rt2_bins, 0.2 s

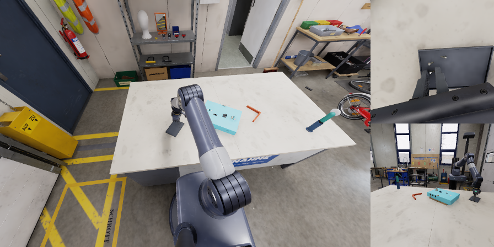R 626 143 23, -1 0 -100, -94 35 1, 15. Base. Head -6 54. Camera 15 147 842, 58 -6 -81, -10 -99 0

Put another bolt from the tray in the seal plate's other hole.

0 128 129 126 128 128 128 220 128 128 128 128 128
